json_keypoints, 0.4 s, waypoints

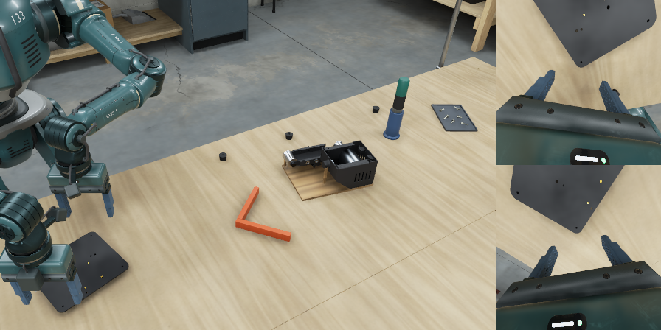R 601 -222 69, 0 0 -100, 74 67 0, 83. L 456 -49 69, 0 0 -100, -74 -67 0, 85. Base. Camera 1214 -365 794, -52 58 -63, 74 67 0
{"right": {"points": [601.8, -222.1, 189.2, 563.2, -256.6, 69.3, 639.3, -187.1, 69.1]}, "left": {"points": [456.2, -49.1, 188.8, 417.3, -84.1, 68.8, 495.0, -13.7, 68.9]}, "base": [0.0, 0.0, 0.000]}

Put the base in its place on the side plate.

{"right": {"points": [600.0, -222.3, 158.8, 582.7, -239.0, 38.6, 619.2, -205.4, 38.9]}, "left": {"points": [455.0, -51.8, 157.4, 436.5, -69.5, 37.3, 474.3, -34.6, 37.4]}, "base": [0.0, 0.2, 0.000]}
